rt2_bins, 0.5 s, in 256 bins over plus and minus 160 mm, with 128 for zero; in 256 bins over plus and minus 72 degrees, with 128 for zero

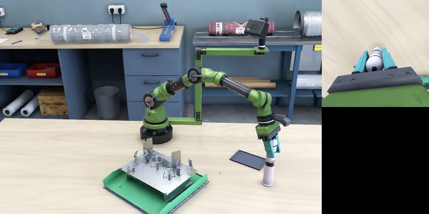R 368 519 158, 19 26 -95, 82 -58 0, 38. Camera 1553 246 907, -90 -13 -42, -12 99 -4

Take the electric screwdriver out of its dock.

0 128 128 156 128 128 128 178
